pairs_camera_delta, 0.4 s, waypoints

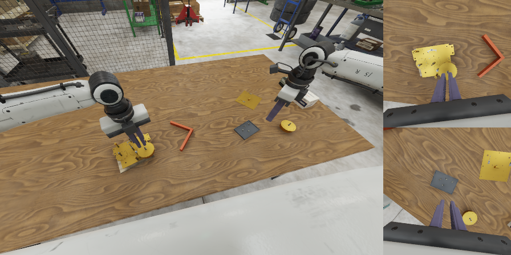R 349 -48 576, 0 60 80, 67 -59 44, 18. L -200 61 516, 0 59 81, 86 -41 30, 9. Base. Head -12 54. Camera 570, 0 -59 -81

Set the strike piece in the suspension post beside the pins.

R: position x=+150 y=+7 z=+57 rotation rx=+0.1 ry=-9.7 rz=-13.7 | L: position x=+0 y=+0 z=+0 grip=+1 | base forward=+0 left=+0 turn_left=+0.0
